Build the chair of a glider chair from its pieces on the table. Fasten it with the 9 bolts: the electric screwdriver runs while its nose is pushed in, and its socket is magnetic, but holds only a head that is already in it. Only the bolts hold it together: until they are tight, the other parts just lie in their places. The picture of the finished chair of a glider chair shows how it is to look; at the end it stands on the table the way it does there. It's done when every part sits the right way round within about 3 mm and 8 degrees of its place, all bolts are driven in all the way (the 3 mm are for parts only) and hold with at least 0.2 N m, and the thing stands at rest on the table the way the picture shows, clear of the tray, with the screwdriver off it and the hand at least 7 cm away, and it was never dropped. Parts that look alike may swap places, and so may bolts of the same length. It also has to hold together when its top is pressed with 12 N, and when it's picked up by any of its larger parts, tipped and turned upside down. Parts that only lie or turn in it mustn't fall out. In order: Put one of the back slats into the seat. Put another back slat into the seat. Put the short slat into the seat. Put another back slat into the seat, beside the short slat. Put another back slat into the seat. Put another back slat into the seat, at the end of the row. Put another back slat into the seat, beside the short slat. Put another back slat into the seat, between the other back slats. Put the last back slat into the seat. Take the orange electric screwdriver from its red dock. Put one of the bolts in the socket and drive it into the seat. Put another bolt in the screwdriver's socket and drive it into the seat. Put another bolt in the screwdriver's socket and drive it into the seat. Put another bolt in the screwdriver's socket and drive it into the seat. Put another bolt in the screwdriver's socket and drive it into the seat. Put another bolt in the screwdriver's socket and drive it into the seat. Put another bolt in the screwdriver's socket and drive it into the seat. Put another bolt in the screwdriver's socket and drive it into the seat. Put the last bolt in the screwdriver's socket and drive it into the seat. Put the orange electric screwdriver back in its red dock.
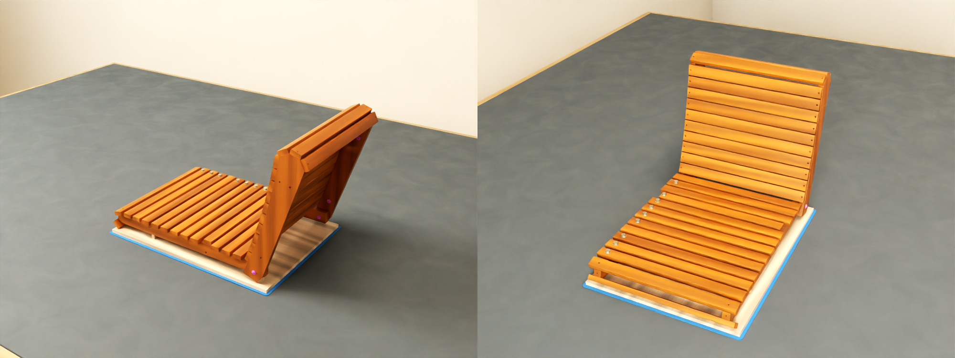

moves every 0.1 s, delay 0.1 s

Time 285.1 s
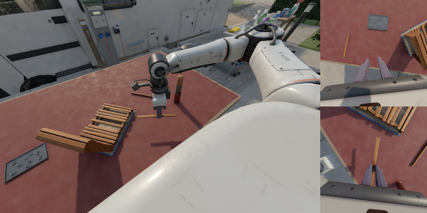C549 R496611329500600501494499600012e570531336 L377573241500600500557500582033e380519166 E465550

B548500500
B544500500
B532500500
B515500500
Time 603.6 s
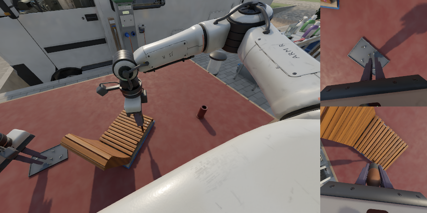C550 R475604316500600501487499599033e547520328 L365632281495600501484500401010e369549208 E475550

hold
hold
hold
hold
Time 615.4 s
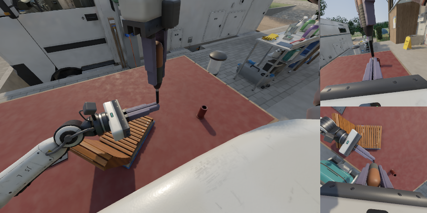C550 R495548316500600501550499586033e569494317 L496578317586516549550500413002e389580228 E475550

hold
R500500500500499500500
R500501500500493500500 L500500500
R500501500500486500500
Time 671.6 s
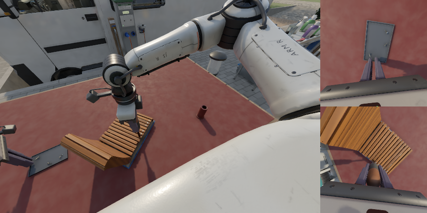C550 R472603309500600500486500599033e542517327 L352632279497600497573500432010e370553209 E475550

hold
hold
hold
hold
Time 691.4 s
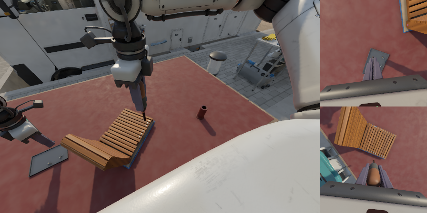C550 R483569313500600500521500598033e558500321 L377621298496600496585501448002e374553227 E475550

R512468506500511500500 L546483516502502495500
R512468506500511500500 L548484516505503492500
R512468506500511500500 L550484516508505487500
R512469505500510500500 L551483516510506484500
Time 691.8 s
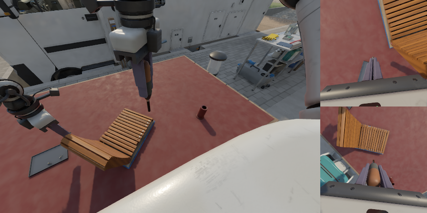C550 R488557315500600500535500594033e562496319 L395614304503600500584497445002e376553231 E475550

R513473505501509499500 L552483515511506483500
R512480504501508499500 L552483514512506483500
R509488503500506500500 L551483514513506483500
R506495502500504500500e506497496 L550483513513506483500
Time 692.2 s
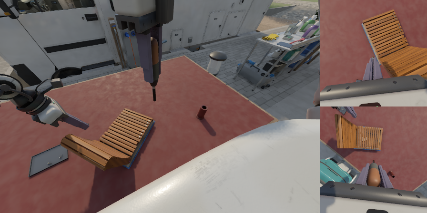C550 R493546317500600501548499588033e566492316 L418606311527595514577488437002e377556231 E475550

R502500501 L551483511513506483500
R500501500 L551483510514506483500
L552482510515506483500
L553481510515505484500
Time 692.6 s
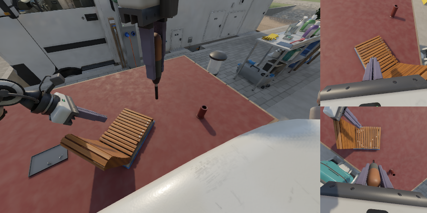C550 R495545318500600501551499586033e568491315 L443598317554579530565483426002e379563229 E475550

L553480508515504484500
L552480505515504485500
L552480504516504485500
L552481503516503485500
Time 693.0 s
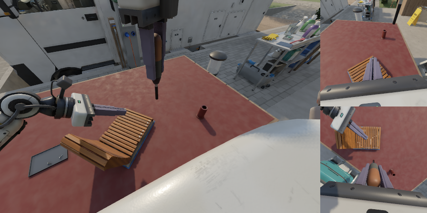C550 R495545318500600501551499586033e568491315 L466589320572556541557487419002e384573228 E475550

L551481500516503484500
L547481496516502485500
L540482493514502487500
L532486492512501490500
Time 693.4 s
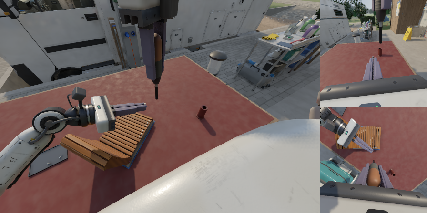C550 R495545318500600501551499586033e568491315 L485582320582532547552494415002e390582227 E475550

L522491493508501493500
L513495494504500496500
L506498497502500498500
hold
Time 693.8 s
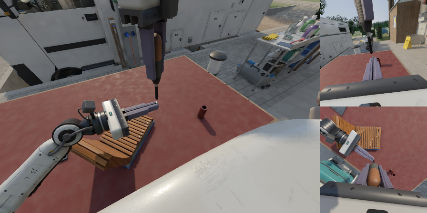C550 R495545318500600501551499586033e568491315 L496577317585516550551500414002e395589225 E475550

hold
hold
hold
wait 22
R501501499
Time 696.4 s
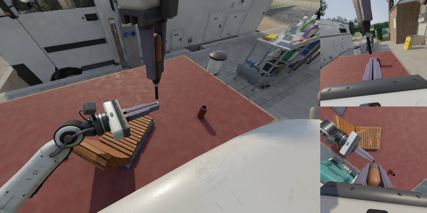C550 R495545318500600501551499586033e568491315 L496577317585515550550500414002e395589225 E475550

R501503497
R502505497
R502505497 L500499499
R501504498
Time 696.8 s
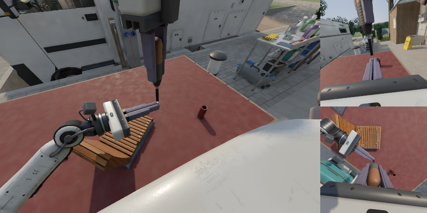C550 R495547317500600501551499586033e569492315 L496577317585515550550500414002e395589225 E475550

R500503498
R500502499
R500501500
R500501500
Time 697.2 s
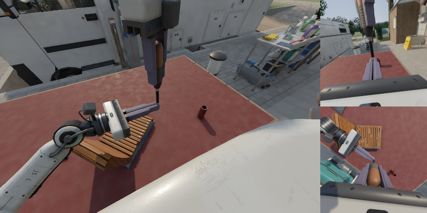C550 R495548316500600501551499586033e569493315 L496577317585516550550500414002e395589225 E475550

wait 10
L500499500
R500499499
R501499499
hold
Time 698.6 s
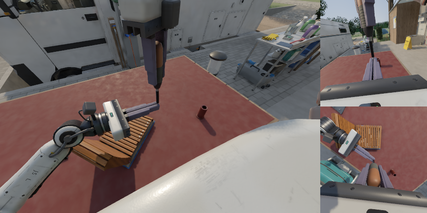C550 R495548316500600501551499586033e569493315 L496577317585515550550500414002e395589225 E475550

R500500500499499500500
R500500500499493500500
R500500499500486500500
R500500499500483500500
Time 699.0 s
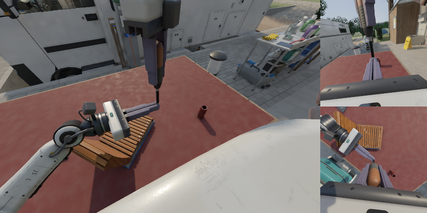C550 R496548316500600501544499590033e569493316 L496577317585515550550500414002e395589225 E475550

R500500500499483500500
R500500500499483500500
R500500500500483500500e500502502
R500500500500482500500
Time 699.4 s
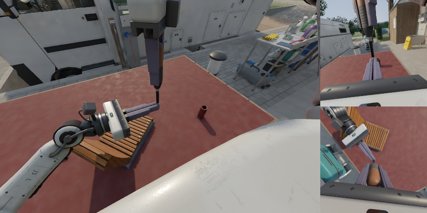C550 R496548316500600500519500598033e569495317 L496577316585515550550500414002e395589225 E475550

R500500500500482500500
R500500500500483500500
R500500499500483500500
R500500499500483500500
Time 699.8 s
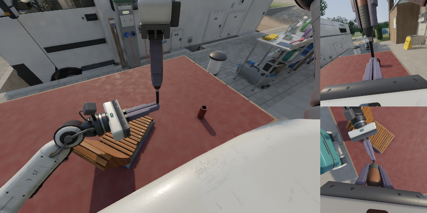C550 R495549317500600500493500600033e569497318 L496577317585515550550500414002e395589225 E475550

R500500499500483500500
R500500500499483500500
R500500500499482500500e499501501
R500500499500483500500
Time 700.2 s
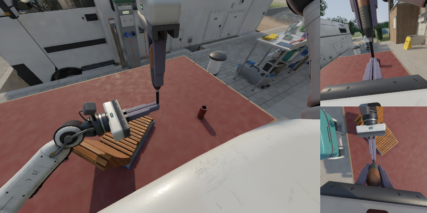C550 R495549317500600500467500594033e568499319 L496577317585515550550500414002e395589225 E475550

R500499499500483500500
R500499499500483500500
R499499499500483500500
R499499499500482500500
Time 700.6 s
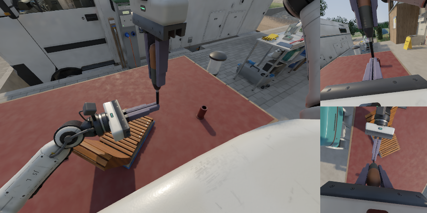C550 R495549316500600501441499581033e568500320 L496577316585515550550500414002e395589225 E475550

R499499500499484500500
R500500500499494500500
R500500500500504500500
R500499499500505500500
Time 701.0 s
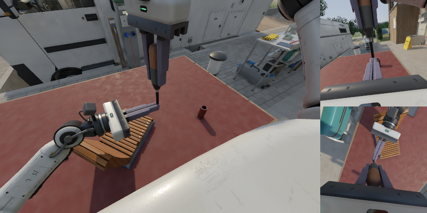C550 R495549316500600500432500573033e567501321 L496578316585515550550500414002e395589225 E475550

hold
hold
hold
R500499500499500501500
hold
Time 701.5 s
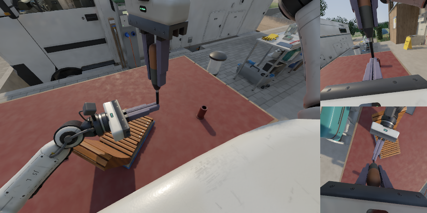C550 R495549317500600500434500575033e567501321 L496577317585515550550500414002e395589225 E475550

hold
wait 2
R500499499
hold
hold
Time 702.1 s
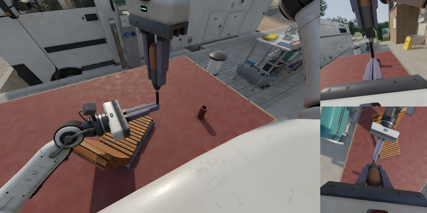C550 R495549316500600500434500575033e567501321 L496577316585515550550500414002e395589225 E475550

hold
hold
hold
hold
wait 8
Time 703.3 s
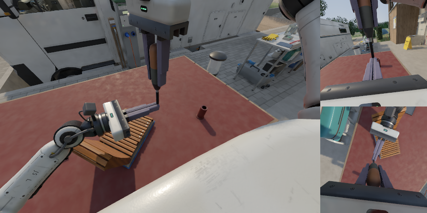C550 R495549316500600500434500575033e567501321 L496577316585515550550500414002e395589225 E475550

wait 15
L500500500500500500514
L500500501500500500509
hold
hold
hold
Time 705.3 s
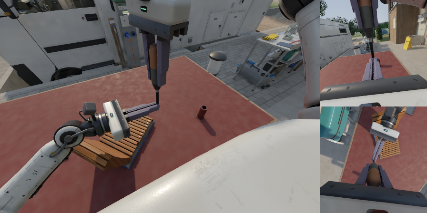C550 R495549316499600500434500575033e567501321 L495577317585515550550500414014e395589225 E475550

R500498500 L499500499
R500497500 L497500498
R500495500 L491501498497500500500
R499493500 L483503499492499500500
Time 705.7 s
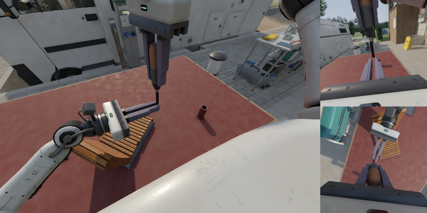C550 R495549316499600499434500575033e567501321 L494578316585515550550499414011e394589224 E475550

R497494499501502500500 L472505500486497500500
R494499497501503499500 L461508501479496500500
R490507494500505499500 L453509500473494499500
R485516493500508500500 L448511500470492499500
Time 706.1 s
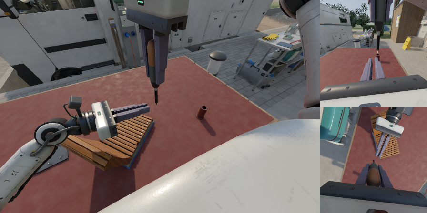C550 R493548315500600500436500577033e564500321 L480580317583528548555478419011e386581221 E475550

R483523492500509501500e489502502 L446512498469490500500
R484526492500510500500 L446511496469488501500
R485528492500510500500 L447512493470487501500
R486529492500510501500 L447514490471486501500
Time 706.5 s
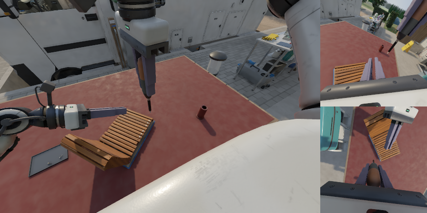C550 R487556313500600500446500584033e560501321 L460584316577546544564449443011e379572218 E475550

R487529492500510501500 L447514488471484502500
R487529493500510500500 L447514488472482503500
R486530494500510500500 L447514487473481503500
R486530494500510500500e485507502 L446516486474480504500
